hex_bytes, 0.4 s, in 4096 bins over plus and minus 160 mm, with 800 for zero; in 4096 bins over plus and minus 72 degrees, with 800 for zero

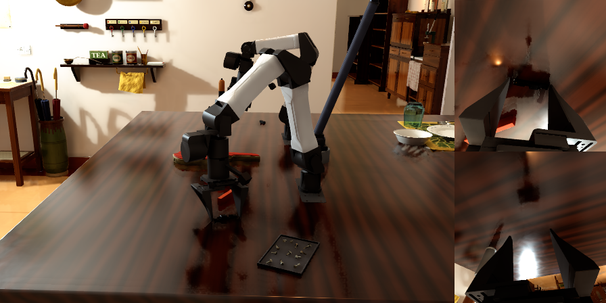R 92 375 1948, -18 98 4, -21 0 -98, 72. L -1 489 1079, 3 100 -8, -93 0 -38, 75. Camera 1262, 0 28 96, 100 -1 0

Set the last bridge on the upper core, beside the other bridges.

8008008008008008000A37FF8147F47FA7FD800225
